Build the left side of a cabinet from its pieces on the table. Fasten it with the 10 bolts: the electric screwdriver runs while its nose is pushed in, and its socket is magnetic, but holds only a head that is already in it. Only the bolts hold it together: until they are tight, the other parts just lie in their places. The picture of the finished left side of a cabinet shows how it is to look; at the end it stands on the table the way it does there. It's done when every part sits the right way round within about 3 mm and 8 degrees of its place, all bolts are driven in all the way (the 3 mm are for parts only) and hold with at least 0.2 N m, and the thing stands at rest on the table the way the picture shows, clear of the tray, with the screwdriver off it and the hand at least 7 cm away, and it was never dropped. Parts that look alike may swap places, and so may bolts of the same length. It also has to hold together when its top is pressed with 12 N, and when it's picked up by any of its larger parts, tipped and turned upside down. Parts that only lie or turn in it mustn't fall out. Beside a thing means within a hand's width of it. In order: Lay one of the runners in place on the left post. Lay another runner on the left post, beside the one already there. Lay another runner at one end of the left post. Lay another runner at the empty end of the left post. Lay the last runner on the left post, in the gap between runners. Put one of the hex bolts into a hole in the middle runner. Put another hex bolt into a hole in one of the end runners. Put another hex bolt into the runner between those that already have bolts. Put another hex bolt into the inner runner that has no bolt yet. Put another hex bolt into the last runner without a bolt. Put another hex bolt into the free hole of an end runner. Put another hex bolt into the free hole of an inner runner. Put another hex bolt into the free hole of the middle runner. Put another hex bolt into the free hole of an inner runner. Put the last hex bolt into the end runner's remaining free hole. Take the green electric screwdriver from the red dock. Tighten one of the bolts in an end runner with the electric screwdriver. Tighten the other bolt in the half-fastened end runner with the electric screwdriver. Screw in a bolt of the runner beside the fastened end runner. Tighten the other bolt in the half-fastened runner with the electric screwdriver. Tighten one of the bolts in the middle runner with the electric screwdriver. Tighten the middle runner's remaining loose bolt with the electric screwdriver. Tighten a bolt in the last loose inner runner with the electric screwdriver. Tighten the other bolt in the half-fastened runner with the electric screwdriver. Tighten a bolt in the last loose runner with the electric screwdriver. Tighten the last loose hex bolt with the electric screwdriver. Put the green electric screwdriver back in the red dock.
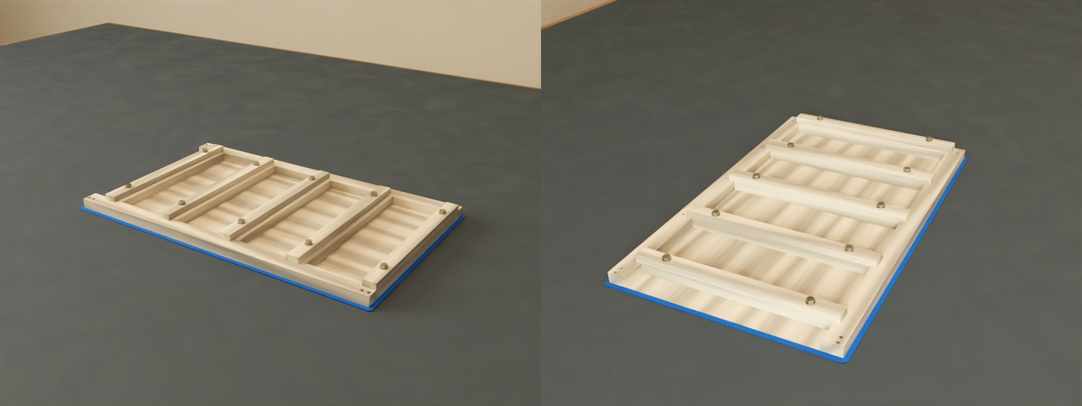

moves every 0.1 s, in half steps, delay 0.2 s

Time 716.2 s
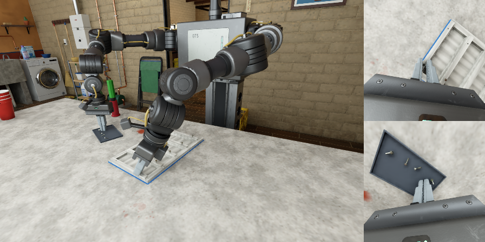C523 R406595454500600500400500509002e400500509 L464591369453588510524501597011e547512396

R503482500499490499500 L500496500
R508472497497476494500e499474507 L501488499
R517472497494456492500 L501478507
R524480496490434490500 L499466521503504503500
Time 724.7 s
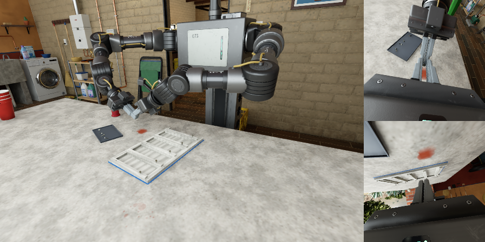C523 R449578445568557454556500583002e392503532 L449573445431556547557500582011e556530395

L500500500500500500489
hold
hold
hold
hold
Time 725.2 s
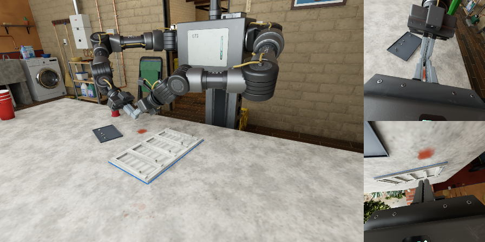C523 R449578445568557454556500583002e392503532 L448573446431556547557500582006e556530396

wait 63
R500500500499500501514
R500500500499500501507
hold
R494496503501500499500 L504498499
R489490506 L507496496e506488494
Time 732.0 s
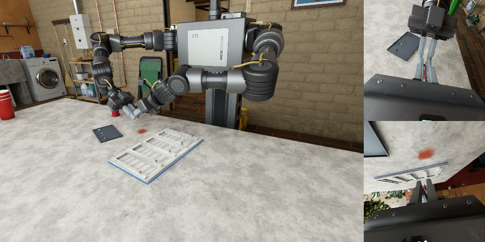C523 R449578445568557454556500583016e392503532 L448573446431556547556500583006e556530396

R480486509513508496500 L523500494497500494500
R475488509525520491500 L544506496491500486500
R472494506544534484500 L568518494486500477500
R476502499556546480500 L586528492480500472500
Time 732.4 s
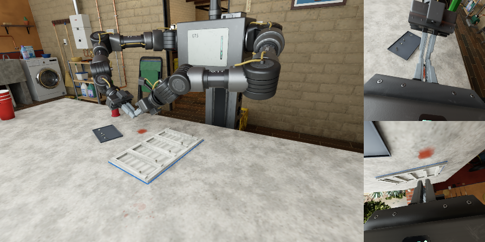C523 R447576446568558455557497582007e391502534 L450572445432557547556500583006e558528395

R477508494565556477500 L598534495479500468500
R477510494568560477500 L600536495477500466500
R477510494568564477500e506488480 L589538498479500468500
R477510494565564477500 L571538500483500475500e493472499
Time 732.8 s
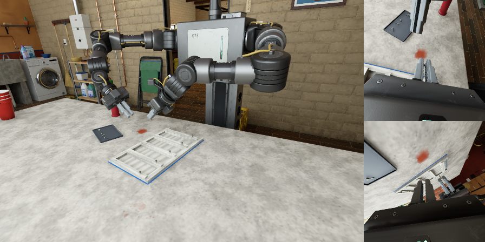C523 R441576446563565457575463555007e391500534 L466577444443572538556500583006e562522391

R477510494564568478500e504492479 L548536500489500480500
R477508492561568481500 L524524498
R477512494561572481500 L510518501
R477508492558572484500
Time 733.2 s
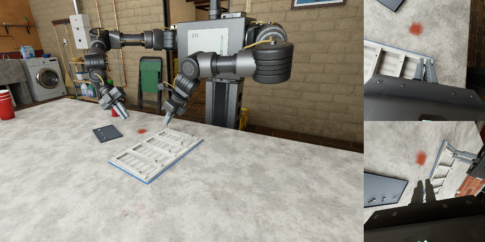C523 R437578445556573462578438496007e392498530 L481584443457585529556500583006e562516390

R477506492555574484500
R477508492554576486500
R477510494552578487500
R479510493551580488500e510494470
